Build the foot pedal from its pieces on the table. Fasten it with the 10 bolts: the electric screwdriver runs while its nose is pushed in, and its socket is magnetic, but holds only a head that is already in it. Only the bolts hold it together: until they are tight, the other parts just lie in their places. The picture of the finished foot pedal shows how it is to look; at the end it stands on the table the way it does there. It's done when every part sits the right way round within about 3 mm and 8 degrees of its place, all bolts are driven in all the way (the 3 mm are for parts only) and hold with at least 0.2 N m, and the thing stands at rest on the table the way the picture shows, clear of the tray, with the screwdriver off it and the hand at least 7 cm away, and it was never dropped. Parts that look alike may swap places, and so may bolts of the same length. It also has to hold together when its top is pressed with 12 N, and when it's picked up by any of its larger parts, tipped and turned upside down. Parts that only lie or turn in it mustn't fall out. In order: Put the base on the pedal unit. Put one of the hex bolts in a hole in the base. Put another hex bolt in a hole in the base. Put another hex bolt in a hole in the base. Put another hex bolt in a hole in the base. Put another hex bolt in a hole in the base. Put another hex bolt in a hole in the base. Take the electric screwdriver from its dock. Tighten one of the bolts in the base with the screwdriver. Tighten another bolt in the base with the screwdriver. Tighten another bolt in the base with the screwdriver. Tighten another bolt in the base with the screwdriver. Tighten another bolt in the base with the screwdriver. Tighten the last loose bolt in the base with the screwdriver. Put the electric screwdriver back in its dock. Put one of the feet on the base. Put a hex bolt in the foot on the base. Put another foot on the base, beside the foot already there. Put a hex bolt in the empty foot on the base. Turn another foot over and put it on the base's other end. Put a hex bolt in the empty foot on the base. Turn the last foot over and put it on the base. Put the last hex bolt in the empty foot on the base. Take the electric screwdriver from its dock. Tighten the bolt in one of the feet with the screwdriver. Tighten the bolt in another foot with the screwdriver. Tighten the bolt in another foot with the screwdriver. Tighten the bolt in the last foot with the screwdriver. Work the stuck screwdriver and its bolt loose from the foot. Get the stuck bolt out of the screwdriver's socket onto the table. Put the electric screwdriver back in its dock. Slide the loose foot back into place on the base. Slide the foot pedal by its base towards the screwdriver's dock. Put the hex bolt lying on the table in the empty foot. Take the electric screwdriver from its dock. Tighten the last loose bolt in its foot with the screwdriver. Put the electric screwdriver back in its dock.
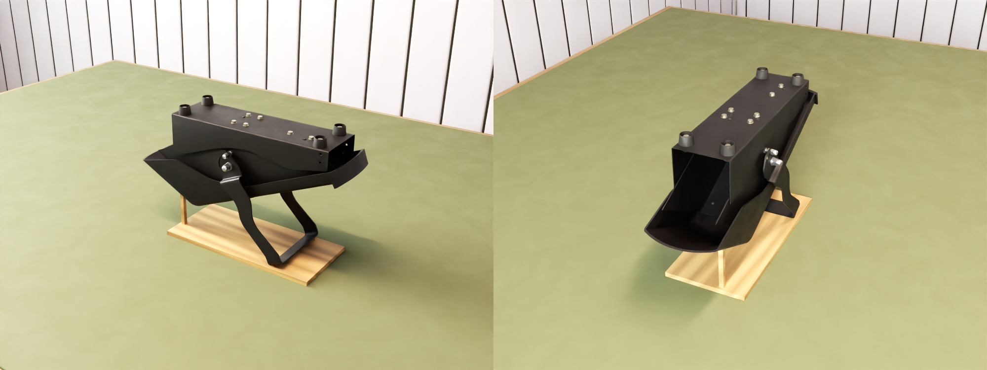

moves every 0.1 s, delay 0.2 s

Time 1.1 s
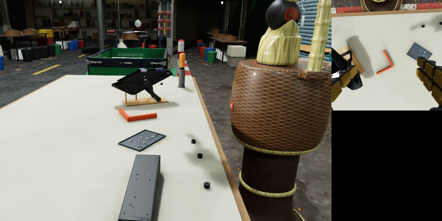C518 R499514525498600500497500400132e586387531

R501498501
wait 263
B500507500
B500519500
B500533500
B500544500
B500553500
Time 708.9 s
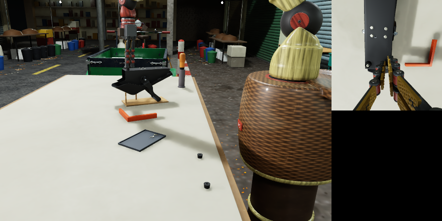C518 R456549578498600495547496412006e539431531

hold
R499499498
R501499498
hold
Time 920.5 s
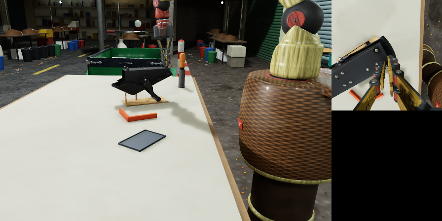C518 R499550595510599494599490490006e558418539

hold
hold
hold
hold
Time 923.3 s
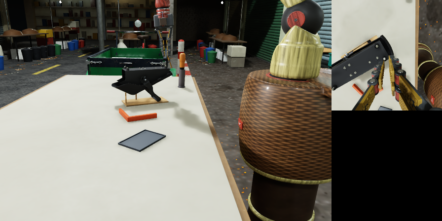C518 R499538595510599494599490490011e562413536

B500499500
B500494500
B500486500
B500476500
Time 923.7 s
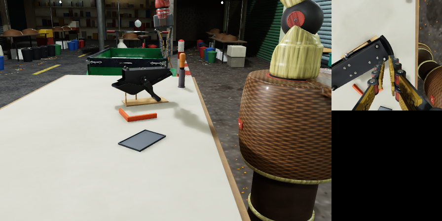C518 R499538595510599494599490490011e561413536

B500466500
B500457500
B500449499
B500443499
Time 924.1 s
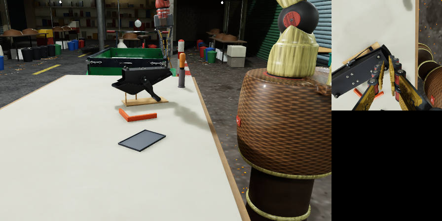C518 R499538605510599495599490490011e562413545

B500438499
R501498499 B500436500
B500435500
B500435499
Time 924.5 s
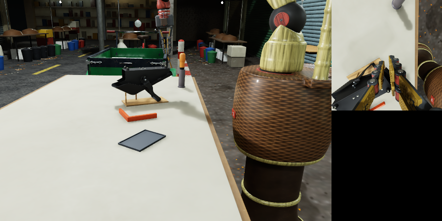C518 R500538629510599494599490490011e563413567

B500437499
B500441499
B500448500
B500455500
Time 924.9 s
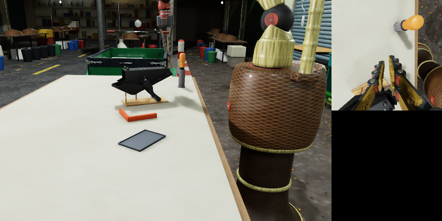C518 R501538654510599494599490490011e564413592

B500463500
B500472500
B500482500
hold
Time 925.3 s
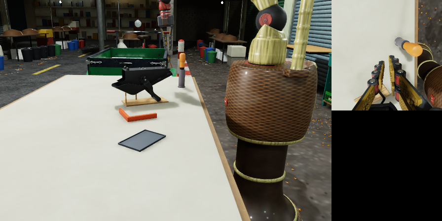C518 R502538671510599494599490490011e565412611

hold
hold
hold
hold
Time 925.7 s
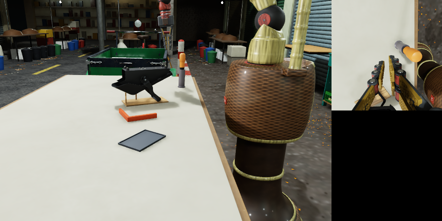C518 R502538674510599494599490490011e565412615

hold
hold
hold
hold
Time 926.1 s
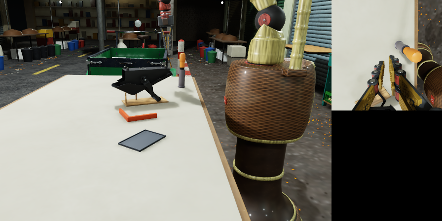C518 R502538675510599494599490490011e565413616

hold
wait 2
R501497499
R502493499500501500500
R502488499500503500500
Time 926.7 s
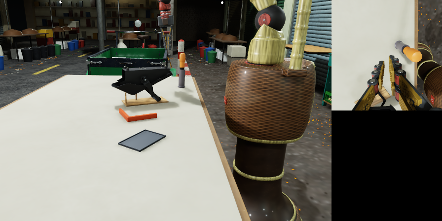C518 R502538674510599494599490490011e565413616

R503484499500508501500
R504484499501515501540
R506488499501524501540
R508493499501532500540
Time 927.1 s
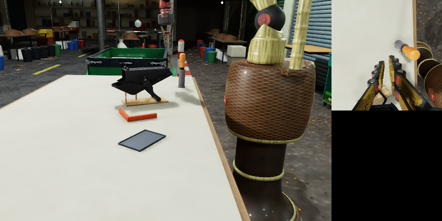C518 R503535675509599494598490485011e566411615

R509496499500538501540
R509497500501540501540
R510498500501541501540
R511498500501541500540
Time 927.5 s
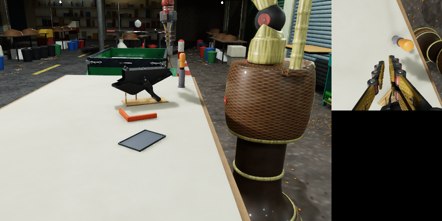C518 R506532675505600492585491447014e569409614

R511498500501542500500
R511498501502542500500
R512499501502541500500
R513498500502541500500
